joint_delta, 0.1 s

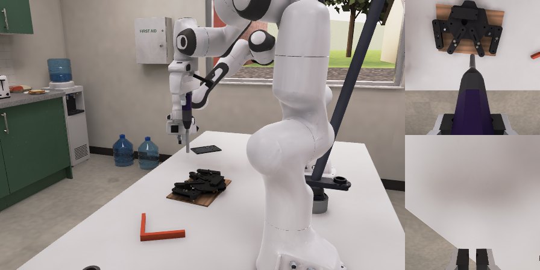R joints -45 40 48 117 -22 42 -47, 634 -307 96, -9 25 -97, -87 45 19, 7. L joints 28 -2 13 117 0 65 41, 470 3 358, 1 0 -100, 0 100 0, 34. Camera 18 1080 545, 33 -91 -26, -94 -34 -1

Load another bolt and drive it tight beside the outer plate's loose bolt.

R452492512515452503356501 L504522505474495504511490
